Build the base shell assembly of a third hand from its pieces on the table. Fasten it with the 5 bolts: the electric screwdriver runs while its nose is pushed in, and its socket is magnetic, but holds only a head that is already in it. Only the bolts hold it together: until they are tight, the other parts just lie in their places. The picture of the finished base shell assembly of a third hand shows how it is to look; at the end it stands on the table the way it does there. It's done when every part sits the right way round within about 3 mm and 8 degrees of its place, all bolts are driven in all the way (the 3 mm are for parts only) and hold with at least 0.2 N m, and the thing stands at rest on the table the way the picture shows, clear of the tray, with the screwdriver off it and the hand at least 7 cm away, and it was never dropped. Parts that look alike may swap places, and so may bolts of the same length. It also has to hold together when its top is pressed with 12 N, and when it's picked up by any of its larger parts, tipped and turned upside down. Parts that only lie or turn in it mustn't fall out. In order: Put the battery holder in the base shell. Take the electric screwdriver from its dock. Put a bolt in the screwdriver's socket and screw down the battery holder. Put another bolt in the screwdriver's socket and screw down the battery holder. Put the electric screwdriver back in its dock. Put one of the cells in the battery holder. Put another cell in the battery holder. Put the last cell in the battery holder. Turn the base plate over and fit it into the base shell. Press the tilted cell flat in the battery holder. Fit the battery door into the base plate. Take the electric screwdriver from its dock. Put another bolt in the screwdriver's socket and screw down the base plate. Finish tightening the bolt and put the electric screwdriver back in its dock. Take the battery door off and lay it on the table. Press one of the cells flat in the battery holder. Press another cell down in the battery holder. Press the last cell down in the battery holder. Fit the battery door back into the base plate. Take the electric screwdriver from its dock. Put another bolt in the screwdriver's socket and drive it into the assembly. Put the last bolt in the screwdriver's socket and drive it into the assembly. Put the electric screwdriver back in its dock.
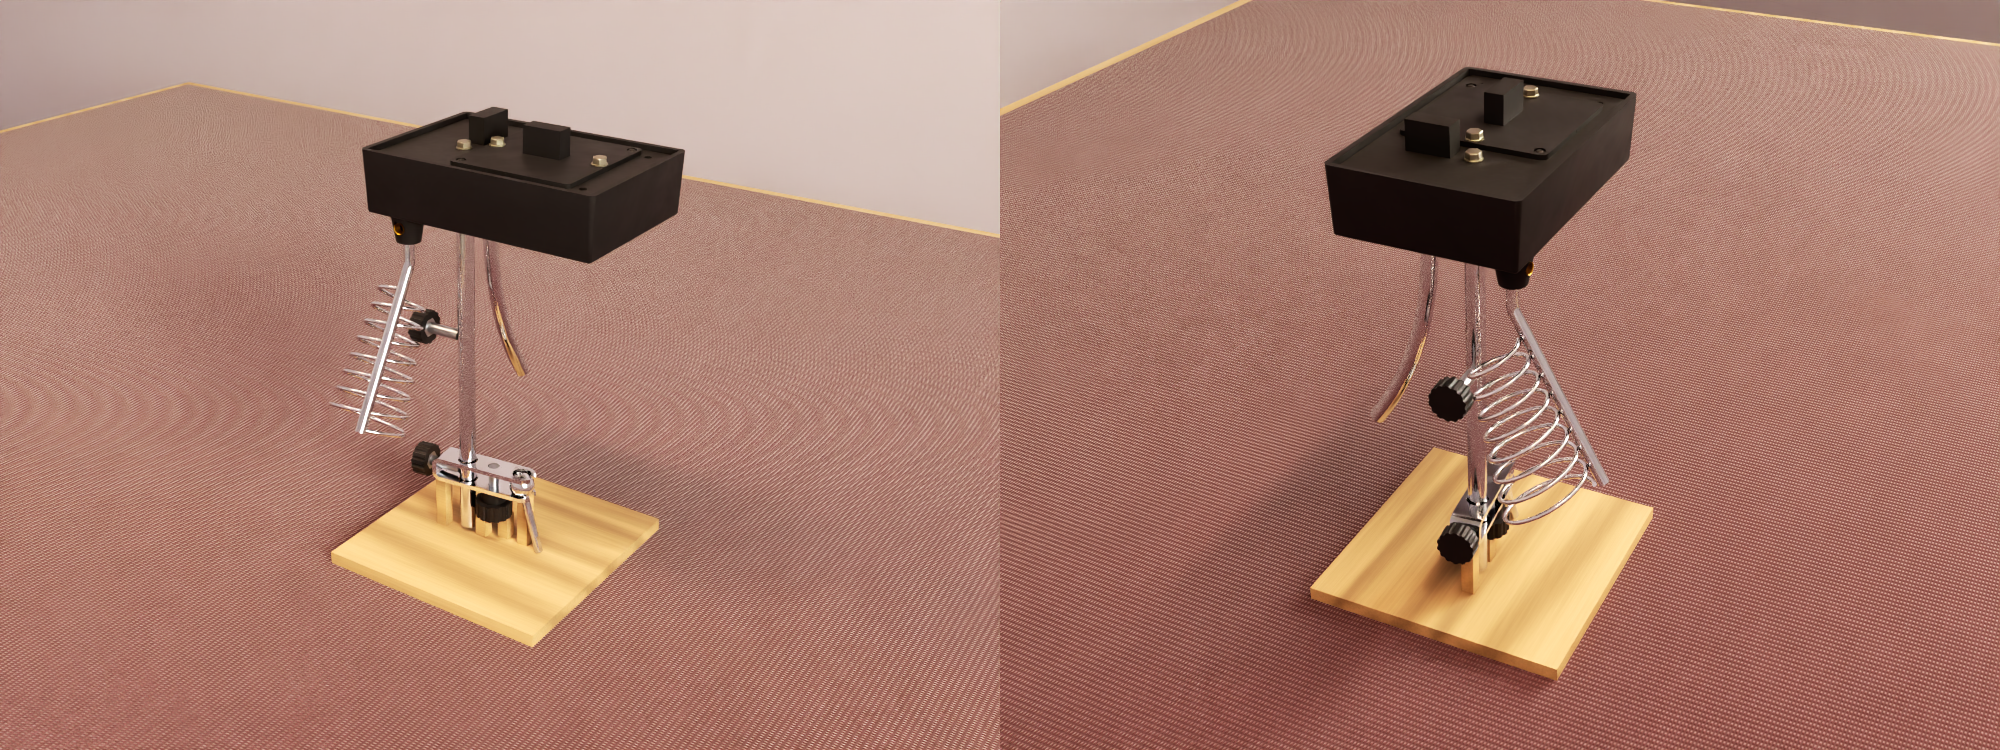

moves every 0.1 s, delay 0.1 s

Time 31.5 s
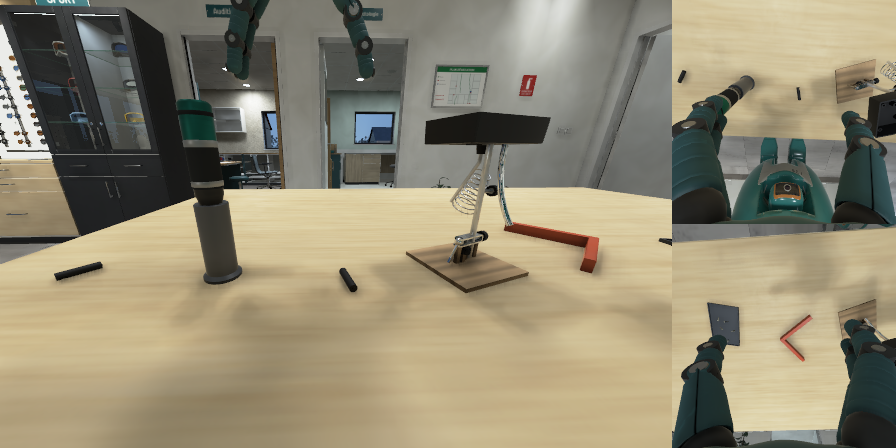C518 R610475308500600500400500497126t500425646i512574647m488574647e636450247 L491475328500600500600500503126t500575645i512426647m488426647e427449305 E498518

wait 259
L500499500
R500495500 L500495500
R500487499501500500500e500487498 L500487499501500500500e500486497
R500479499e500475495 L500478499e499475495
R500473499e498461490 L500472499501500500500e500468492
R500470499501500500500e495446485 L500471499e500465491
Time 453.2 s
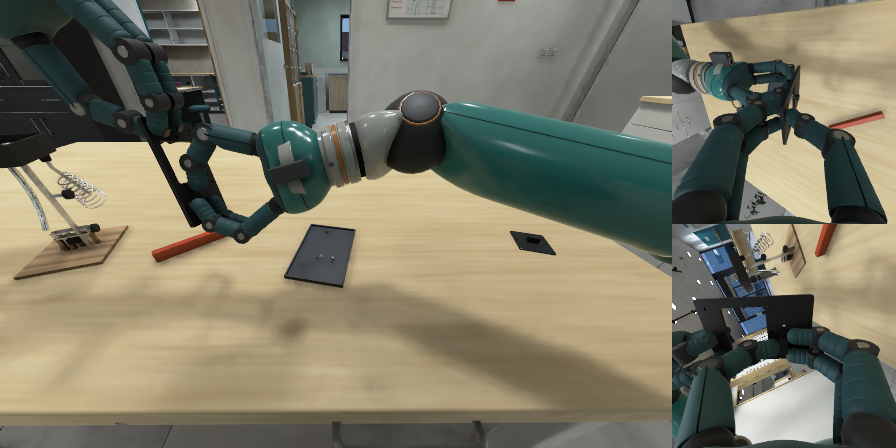C535 R463529305404526496526593474006t500487630i512511630m488509631e582519268 L457511310550587500413550500000t500509645i512492646m488493646e395415260 E500535

Rt500507496i500494497m500495497
hold
hold
Rt500505497i500495498
hold
hold
hold
hold
hold
Lm500509496
hold
hold
hold
hold
hold
hold
hold
hold
hold
hold
hold
Rm500495497
hold
hold
hold
hold
hold
hold
Ri500495497
hold
hold
Rt500505498
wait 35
Rt500505497
hold
Lt500494498i500505498m500506497
Lt500498499i500502499m500502499
Lt500501500i500499500m500499500
Lt500502500i500498500m500498500
Lt500503500i500497500m500497500
Lt500505500i500495500m500495500
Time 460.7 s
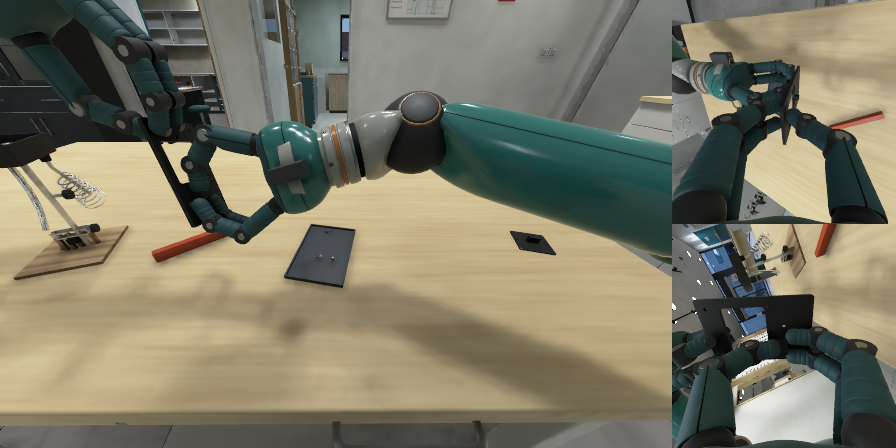C535 R463529305404526496526593474003t500489629i512510630m488509630e582519268 L457511310550587500413550500003t500511645i512490646m488491647e395415260 E500535

Lt500509500i500491500m500490500
Li500493500
Li500495500
hold
hold
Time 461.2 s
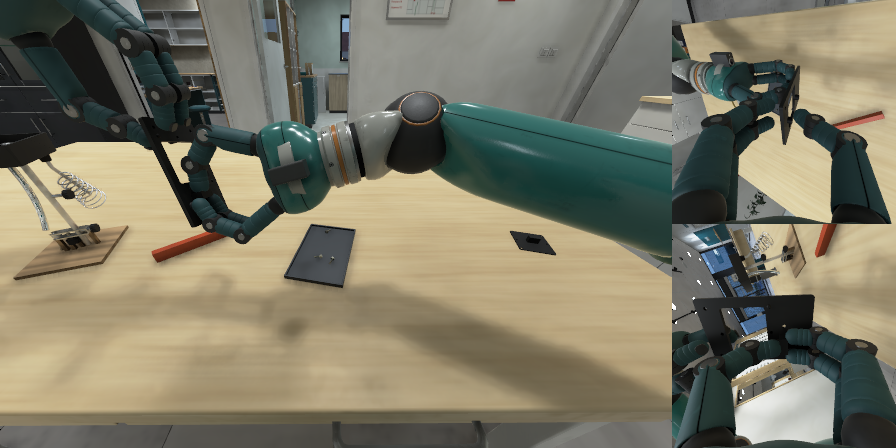C535 R463529306404526496526593474003t500489629i512510630m488509630e582519268 L457511310550587500413550500021t500519645i512482646m488482647e395415260 E500535

hold
L499498500
L494490500e492501492
L488482500502504501500e484504486
L483483499506513502500e478511485
L481485500511522503500e476517487
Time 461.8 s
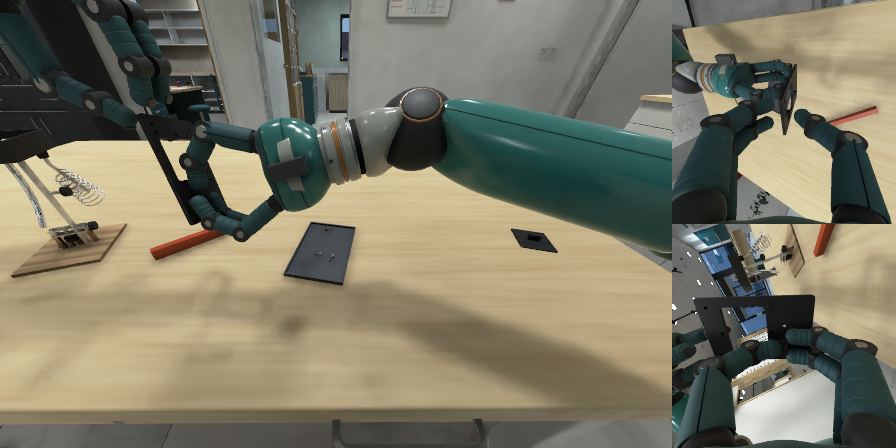C535 R463528305404526496526593474003t500489629i512510630m488509630e583519269 L453504310549587500413549506022t500520645i512481646m488481647e391415257 E500535

L482494501513527504500e478522492
Re501498499 L483499501514529505500e481523495
L484501500514530505500e484521496
L485496501515530504500
L485503499513530505500
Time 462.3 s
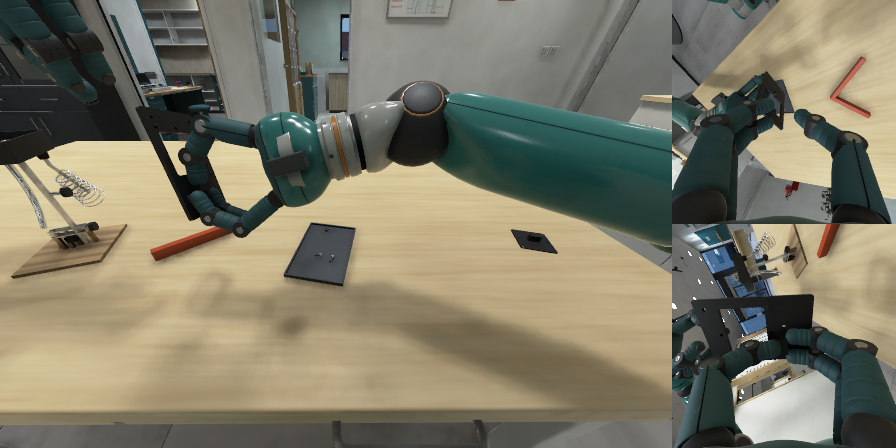C535 R463527306404526497526593475003t500489629i512510630m488509630e583518269 L444501310543590499425536555022t500520645i512481646m488481647e380425251 E500535

L486499500514530504500
L485500499513531504500
L484500499511531504500
L485500500511531505500
L485500501511532505500
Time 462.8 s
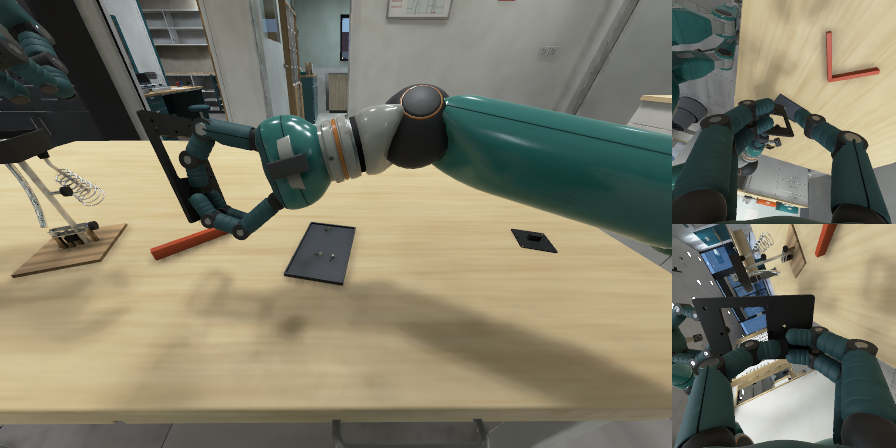C535 R463527306404526496526593474003t500489629i512510630m488509630e583518270 L435502310534594499473511596022t500520645i512481646m488481647e377429249 E500535

L485500500510532504500
L485500500509531504500e498500497
L485500500509532505500
L485498500509533504500
L485501499507532504500
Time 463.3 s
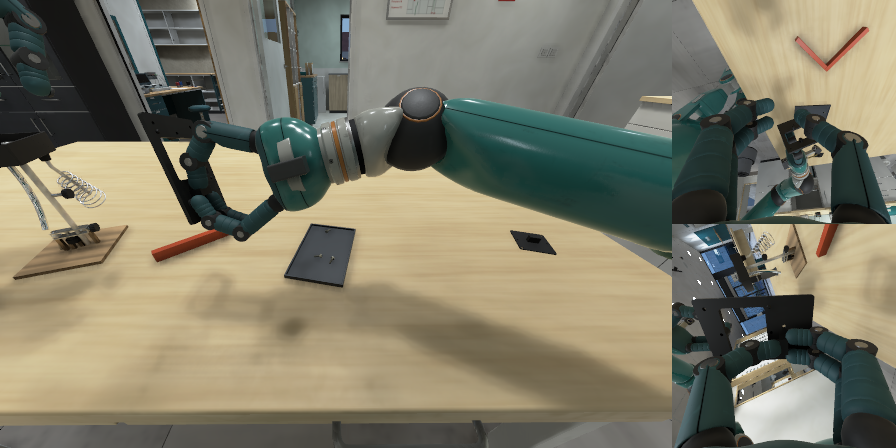C535 R463528306404526496526593474003t500489629i512510630m488509630e583519269 L426503310525597499533493594022t500520645i512481646m488481647e375431247 E500535

L485500499507532504500
L485500499507533505500
L485500499507533505500
L485500500506533504500e499499497
L485501500505533504500
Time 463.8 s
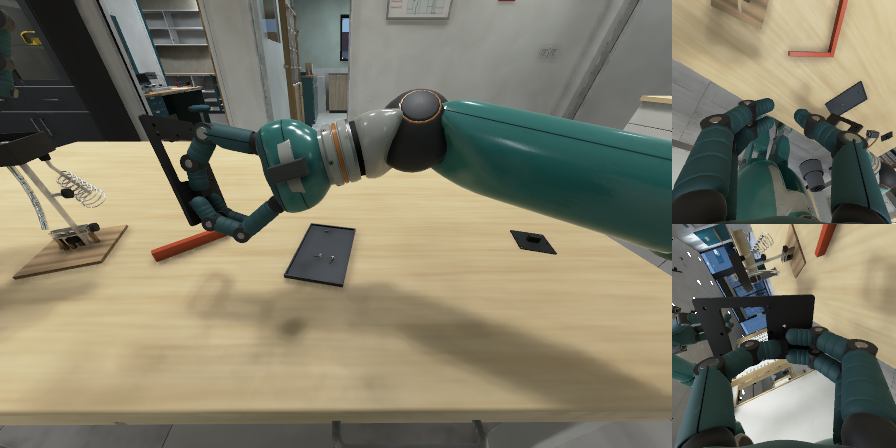C535 R463528306404526496526593474003t500489629i512510630m488509630e583519269 L417503310516599499582487556022t500520645i512481646m488481647e373433246 E500535

L485500500504533504500
Rt500504498 L484501500503533505500
Ri500494497 L484499501503533505500
L484500500503533504500
L485500500502533504500
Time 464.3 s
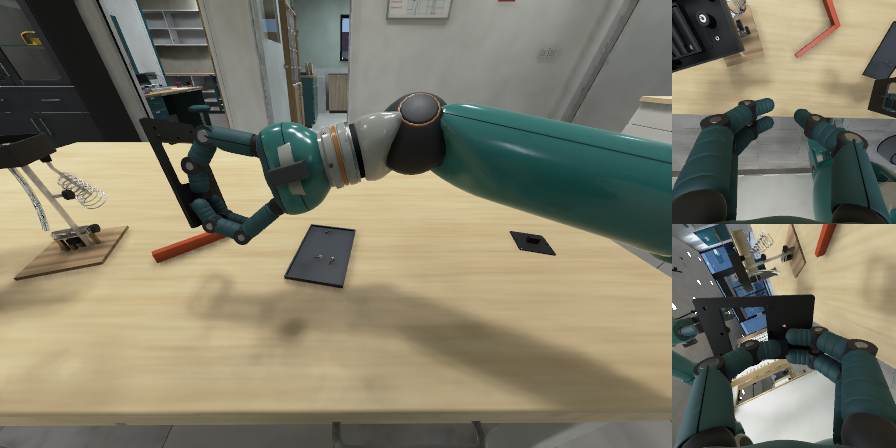C535 R463529305404526496526593474003t500489629i512510630m488509630e582519268 L408503310507600498600493496022t500520645i512481646m488481647e372434244 E500535

L486499500502531505500
L489499500502526504500e499498497
Re502502502 L492499500501519502500
L496499500501510501500e500499498
L498502500
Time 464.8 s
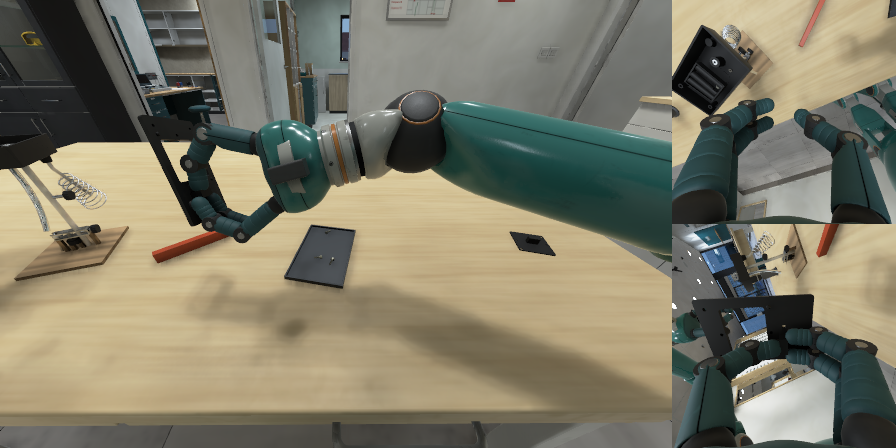C535 R463529305404526496526593474003t500489629i512510630m488509630e582518269 L402503310500600499587499451022t500520645i512481646m488481647e371434243 E500535

Rt500505498
hold
hold
hold
hold
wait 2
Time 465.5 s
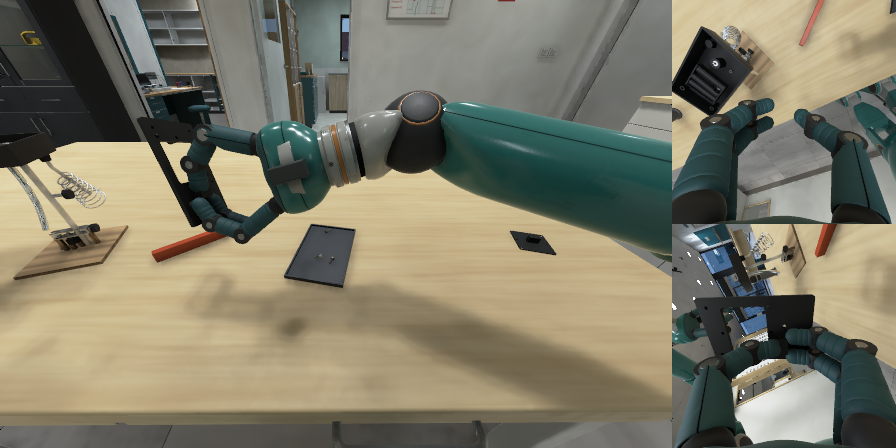C535 R463529306404526496526593474003t500489629i512510630m488509630e583519269 L402503310500600500587500450022t500520645i512481646m488481647e371434242 E500535

hold
hold
hold
hold
hold
hold
hold
hold
Rt500505497
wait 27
R505496503502499496500
R511491507505498489500
R518485511508496482500
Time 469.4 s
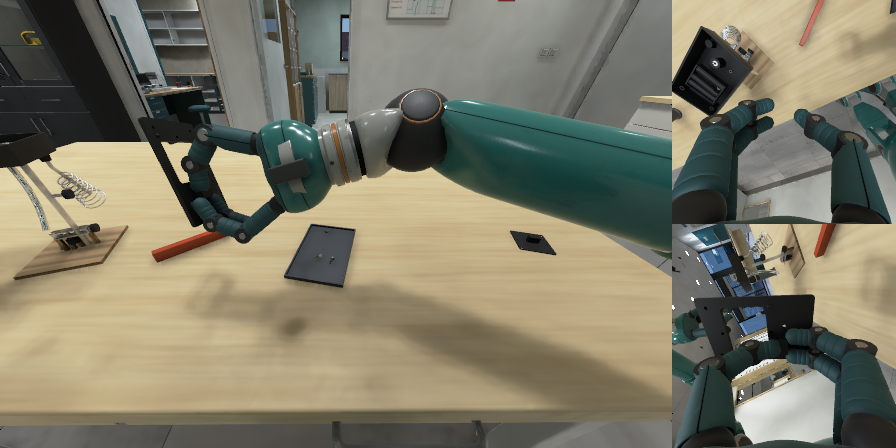C535 R463528306404529496529593475003t500489629i512510630m488509630e583517270 L402503310500600500587500450022t500520645i512481646m488481647e371434243 E500535

R523482514510494476500
R526480517510493473500
R526480517510492472500
R525480518510491471500
R524479518509490471500
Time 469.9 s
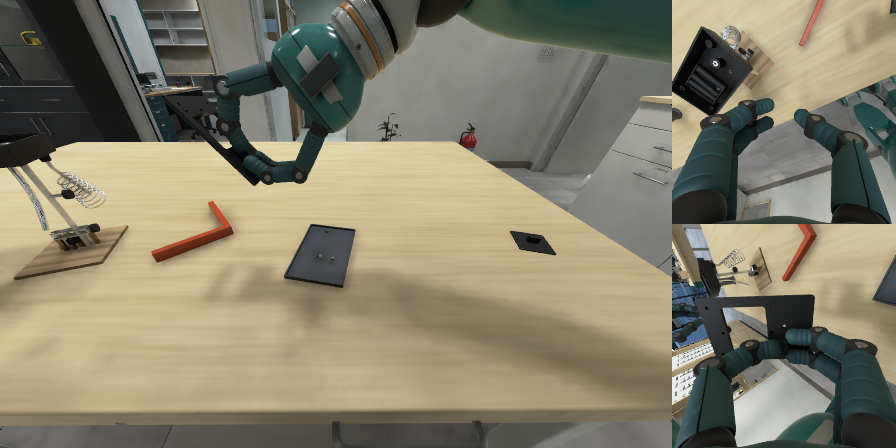C535 R476520314426567495567574496003t500489629i512510630m488509630e586490284 L402503310500600500587500450022t500520645i512481646m488481647e371434242 E500535

R524479518508490471500
R525480517507489471500
R526480517506488472500
R524481517505488473500
R520484514504490476500
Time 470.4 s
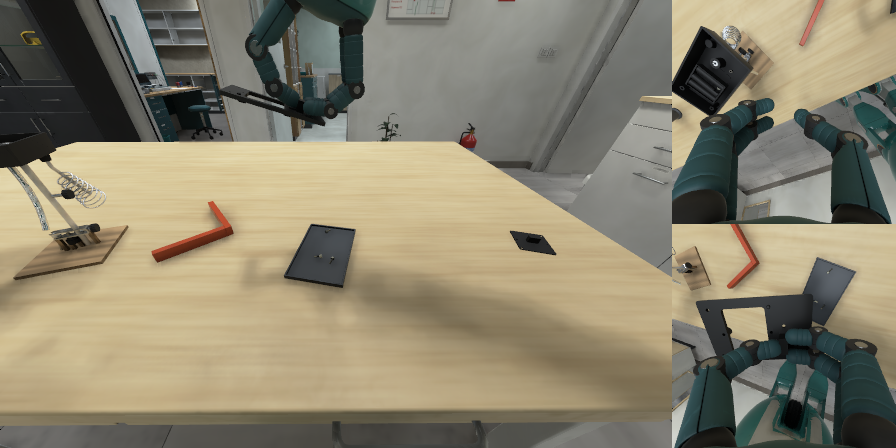C535 R492509324472596497594528520003t500489629i512510630m488509630e574464292 L402503310500600500587500450022t500520645i512481646m488481647e372434242 E500535

R514489510503492482500
R507494505502495489500
R503497502
hold
R500500500
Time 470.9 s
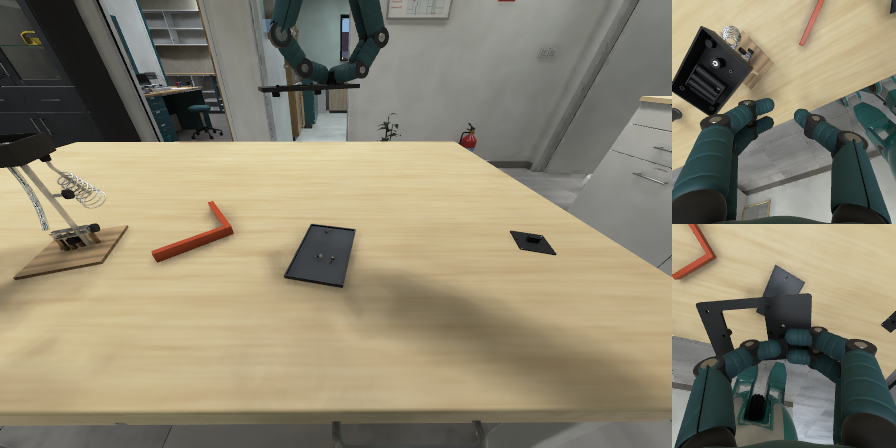C535 R499504328501600500595499532003t500489629i512509630m488509630e564455293 L402503310500600500587500450022t500520645i512481646m488481647e372434243 E500535

hold
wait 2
B500502500
B500506500
B500509500
B500512500
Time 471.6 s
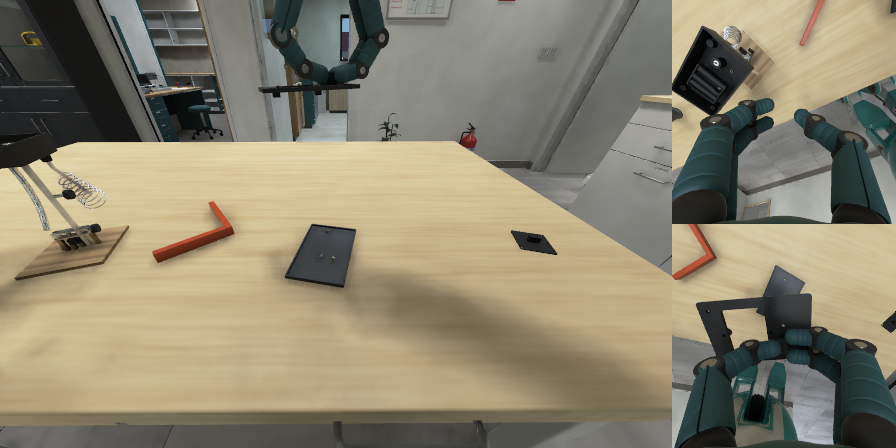C535 R499504328500600500595500532003t500489629i512509630m488509630e563455293 L402503310500600500587500450022t500520645i512481646m488481647e371434242 E500535

B500514500
B500517500
B500520500
B500523500
B499525500
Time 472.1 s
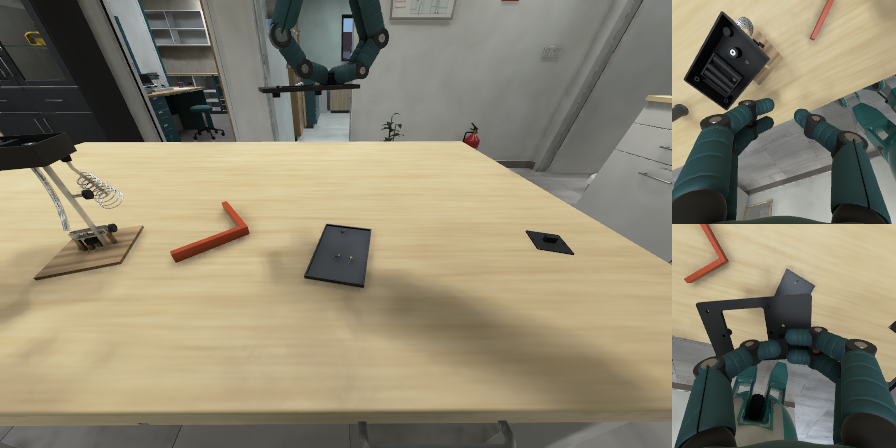C535 R499504328500600500595500532003t500489629i512509630m488509630e564455293 L402503310500600500587500450022t500520645i512481646m488481647e371434242 E500535

Ri500495498 B499527500
B500529500
B500531500
Ri500495497 B500533499
B500534499
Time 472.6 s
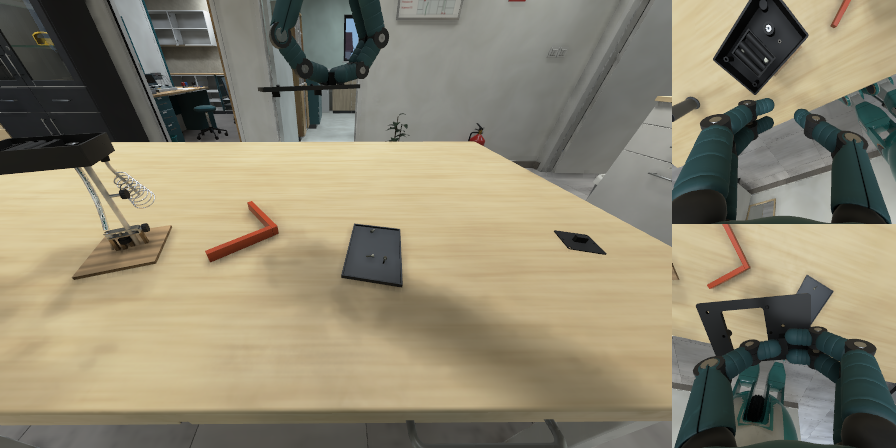C535 R499504328500600500595500532003t500489629i512509631m488509630e564455293 L402503310500600500587500450022t500520645i512481646m488481647e371434242 E500535

B500535500
B500537500
B499538500
B499538500
L500500499 B500539500
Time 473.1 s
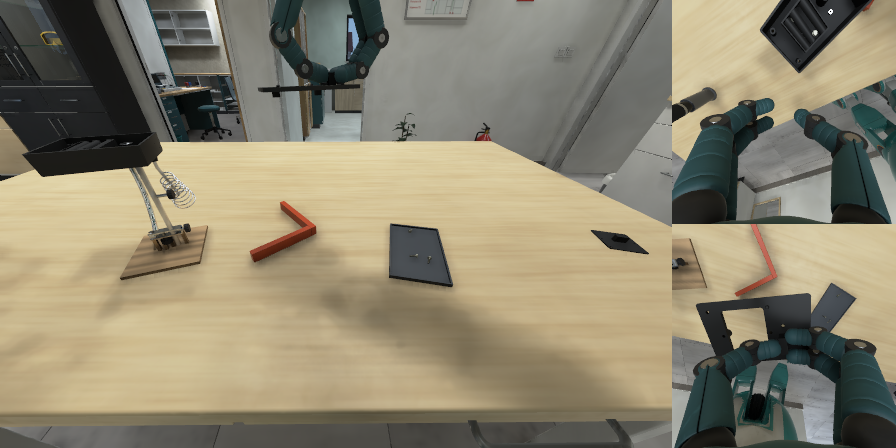C535 R499504328501600500595500532003t500489629i512509630m488509630e564455293 L402503310500600500587500450022t500520645i512481646m488481647e371434242 E500535

B500539500
B500539500
B500539500
B500539500
Rm500495498 B499538500
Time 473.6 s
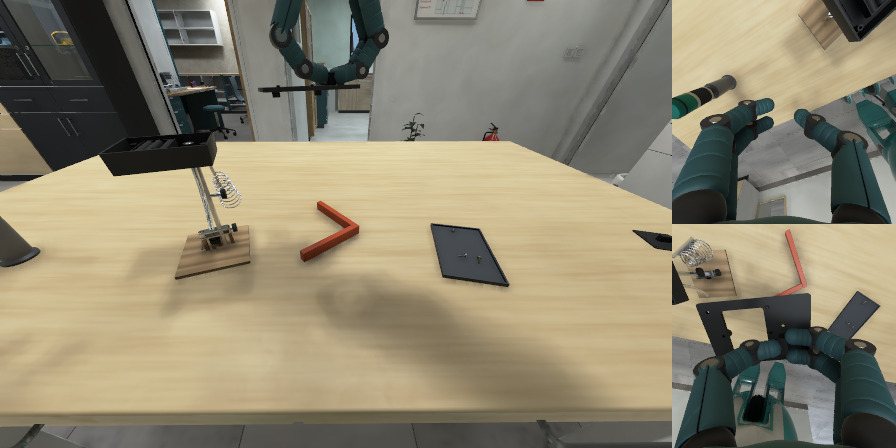C535 R499504328501600500595500532003t500489629i512509630m488509630e564455293 L402503310500600500587500450022t500520645i512481646m488481647e371434242 E500535

B499537499
B500535499
B500534500
B500533500
B500531500
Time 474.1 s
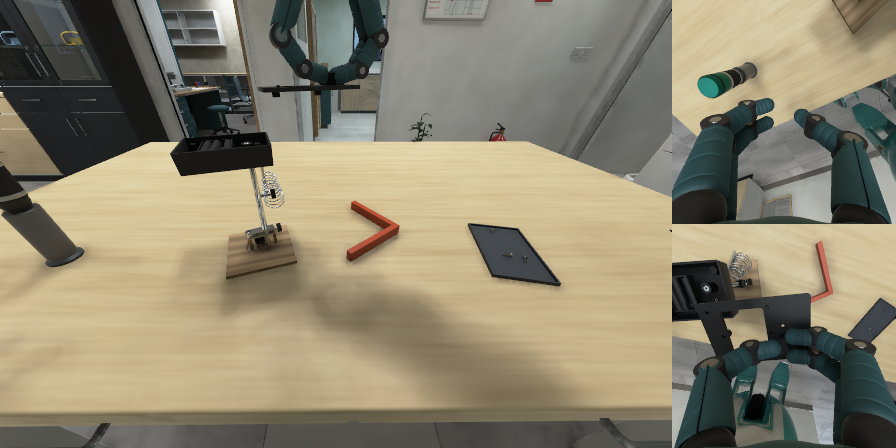C535 R499504328501600500595499532003t500489629i512509630m488509630e564455293 L402503310500600500587500450022t500520645i512481646m488481647e371434242 E500535

B500529500
B499527500
B499524500
B500522500
B500519500
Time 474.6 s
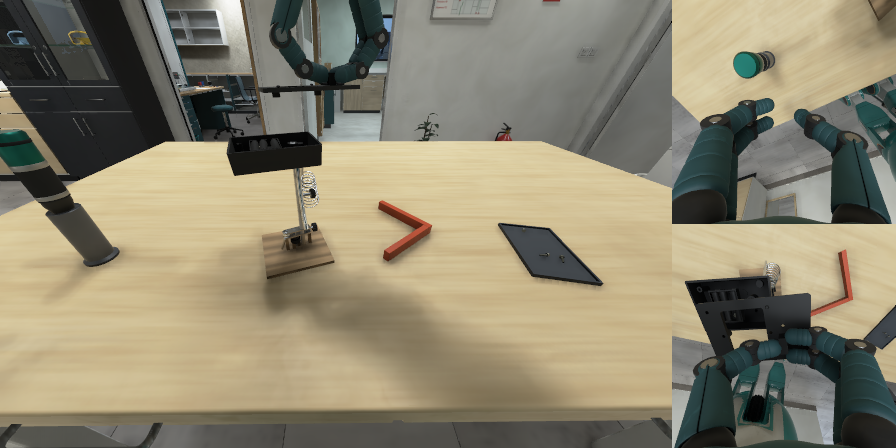C535 R499504328501600500595499532003t500489629i512509630m488509631e564455293 L402503310500600500587500450022t500520645i512481646m488481647e372434242 E500535

B500517500
B500514500
B500511500
B500508500
B500505500
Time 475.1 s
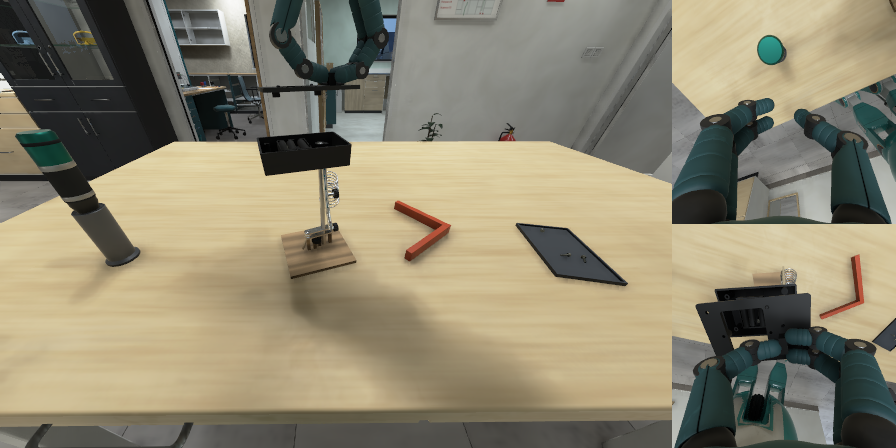C535 R499504328501600500595499532003t500489629i512509630m488509631e564455293 L402503310500600500587500450022t500520645i512481646m488481647e372434242 E500535

hold
hold
hold
hold
hold
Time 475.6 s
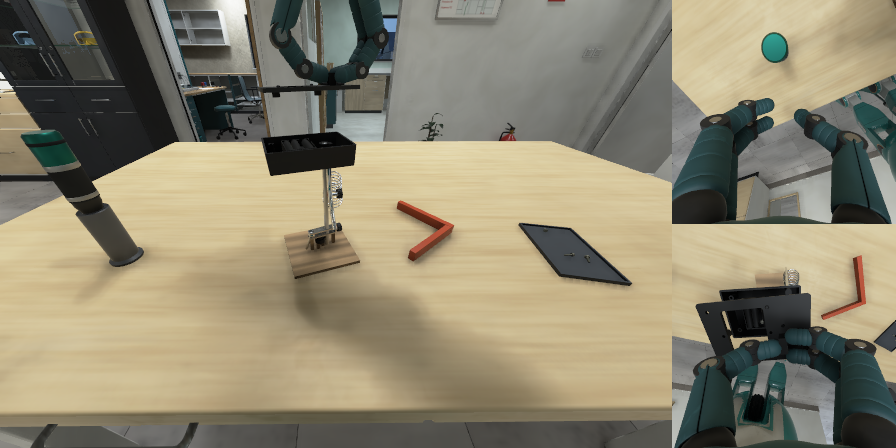C535 R499504328501600500595500532003t500489629i512509630m488509631e564455293 L402503310500600500587500450022t500520645i512481646m488481647e371434242 E500535

hold
hold
hold
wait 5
R499502500
R498510500
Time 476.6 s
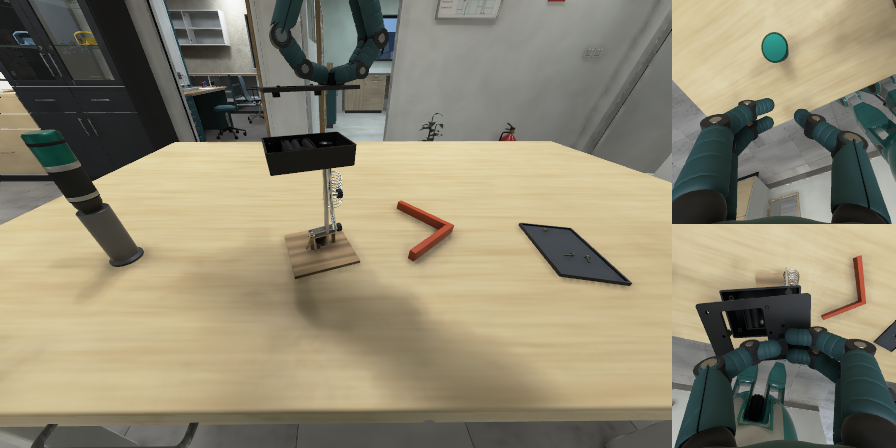C535 R499504328501600500595500532003t500489629i512509630m488509631e564455293 L402503310500600500587500450022t500520645i512481646m488481647e371434242 E500535

R497517500
R497520500
R499517500
R500509499
hold
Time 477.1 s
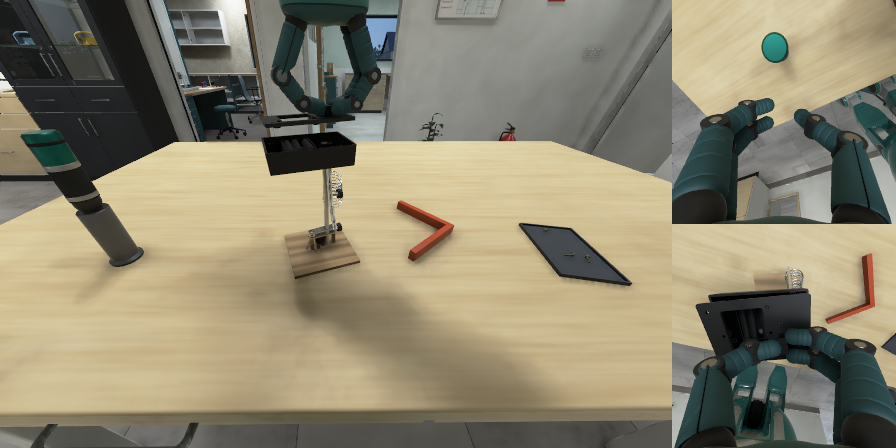C535 R498513328501600500595499532003t500489629i512509630m488509631e563459293 L402503310500600500587500450022t500520645i512481646m488481647e371434242 E500535

hold
hold
R500500500
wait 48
R500501500
R499506500502502501500
R499510499503503502500
R500510499503503501500
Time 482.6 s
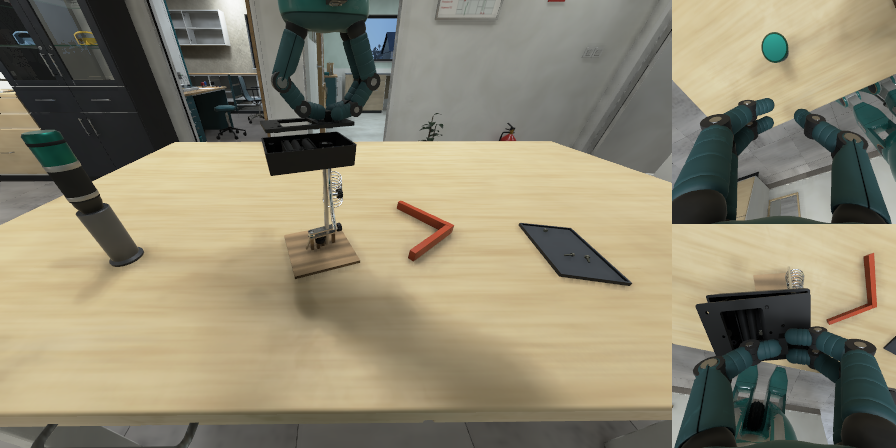C535 R498514328500600500595500531003t500489629i512509630m488509631e564460293 L402503310500600500587500450022t500520645i512481646m488481647e371434242 E500535

R500507499
R500504500
R500501500500500501500
hold
hold
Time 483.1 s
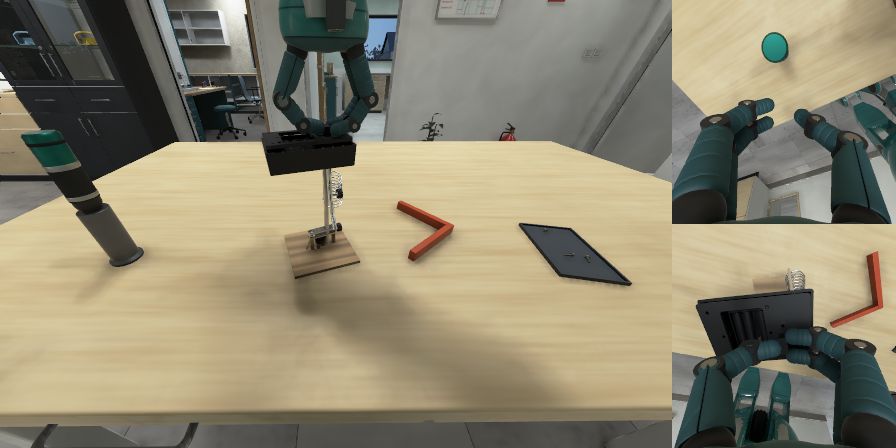C535 R498518328499600504596500528003t500489629i512509630m488509631e565462293 L402503310500600500587500450022t500520645i512481646m488481647e371434242 E500535

hold
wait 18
Ri500495496
hold
hold
Ri500495497
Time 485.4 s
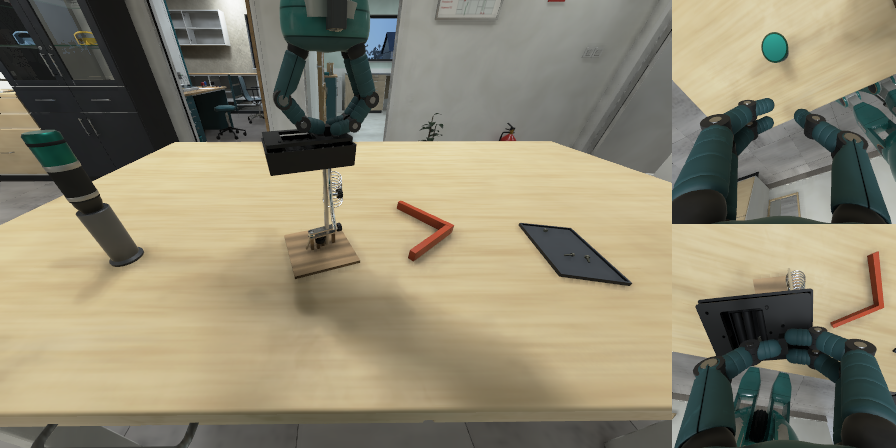C535 R498518328499600504596500528003t500489629i512509630m488509631e566462293 L402503310500600500587500450022t500520645i512481646m488481647e371434242 E500535

hold
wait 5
R500499500501500500500
R500500500504500501500
R500501500505500502500
R501502500
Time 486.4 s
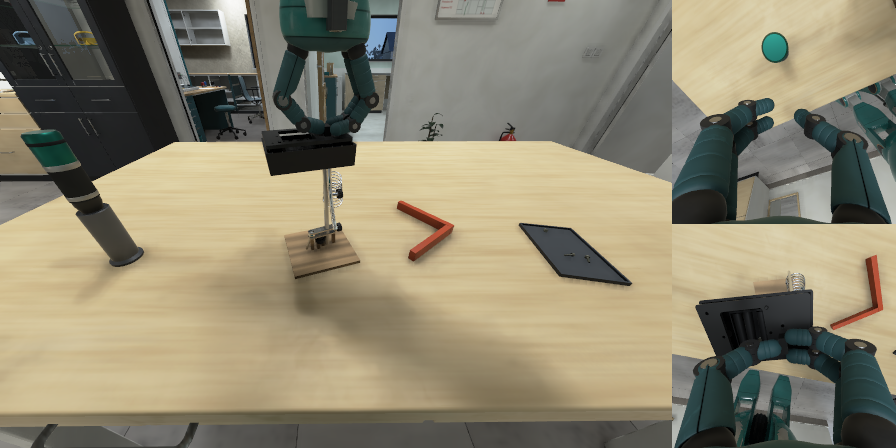C535 R498518328498600506596500528003t500489629i512509630m488509631e567462293 L402503310500600500587500450022t500520645i512481646m488481647e371434242 E500535

R501501501501500501500
R500501501
R500501499501500500500
hold
R501499499500500500500i500496498
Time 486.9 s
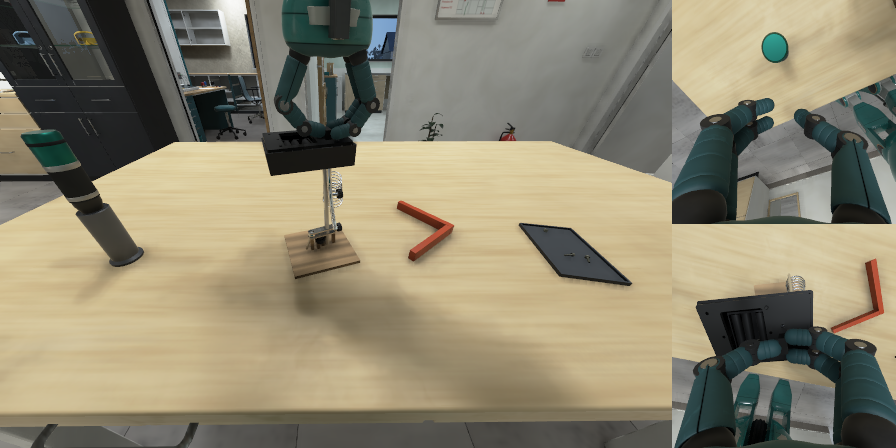C535 R498519328497599510596500528003t500489629i512509630m488509631e568463293 L402503310500600500587500450022t500520645i512481646m488481647e371434242 E500535

R501499499499500500500
R500500499498500500500
R499501500497500499500
R499502500497500499500
R500501500497500499500
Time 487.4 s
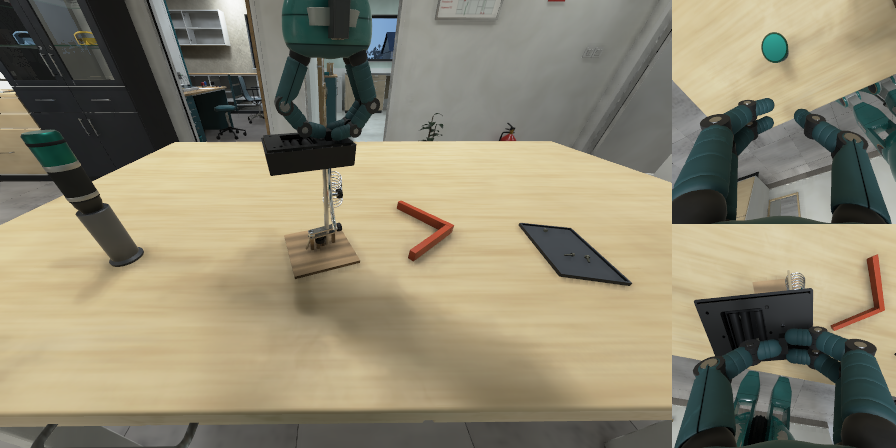C535 R498519328498600507596500528003t500489629i512509630m488509631e567463293 L402503310500600500587500450022t500520645i512481646m488481647e371434242 E500535

R500501500
R500501500
R500502500500500500500
R501501500m500495497
hold
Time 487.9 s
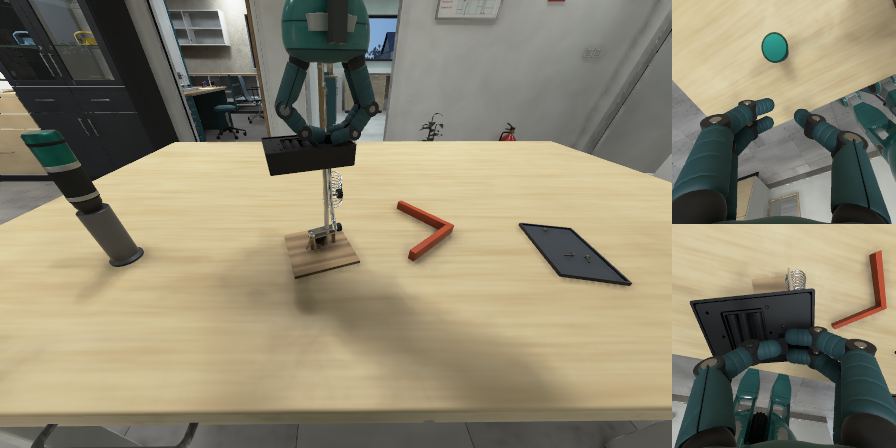C535 R498521328499600504596500528003t500489629i512509630m488509631e566464293 L402503310500600500587500450022t500520645i512481646m488481647e371434242 E500535

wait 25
Rm500494497
hold
hold
hold
hold
hold
hold
R500500500t500503498i500498499m500497498
Rt500501500i500499500m500499500
Rt500499500i500501500m500501500
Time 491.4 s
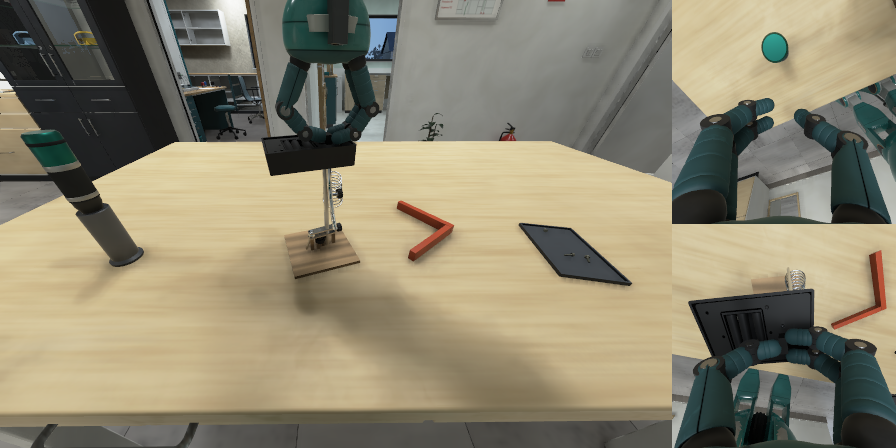C535 R498521328499600504596500528004t500489630i512509630m488509631e566464293 L402503310500600500587500450022t500520645i512481646m488481647e371434242 E500535

Rt500498500i500502500m500502500
hold
Rm500502500
Rt500495500i500506500m500506500
R500499500t500495500m500506500
R500498500
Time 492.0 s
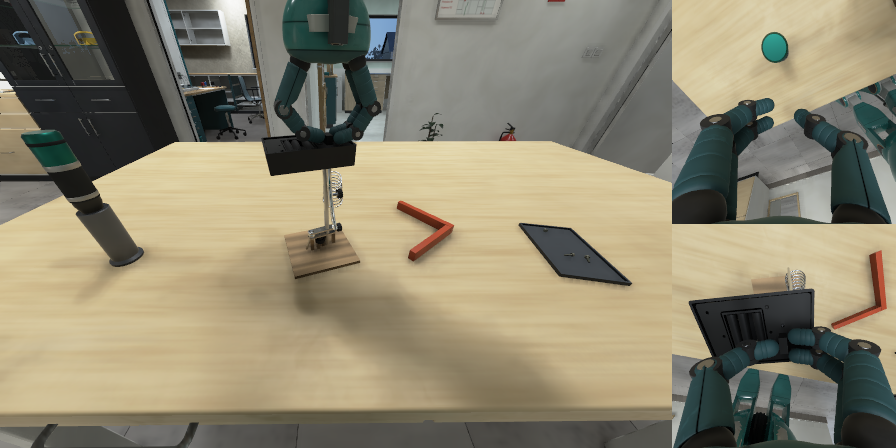C535 R498521328499600504596500528012t500485630i512513630m488513631e566464293 L402503310500600500587500450022t500520645i512481646m488481647e371434242 E500535

R499498500
R499494500
R499485499
R496479497499499500500
R489481492498498499500e488486500
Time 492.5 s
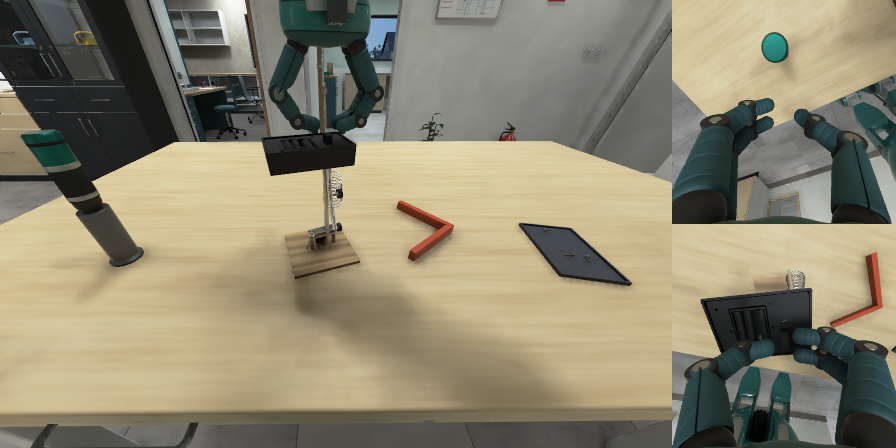C535 R497516328498600504596500528018t500482630i512517631m488517631e566462293 L402503310500600500587500450022t500520645i512481646m488481647e371434242 E500535

R483487489498497498500
R482491488498497499500
R486495490498497499500
hold
hold
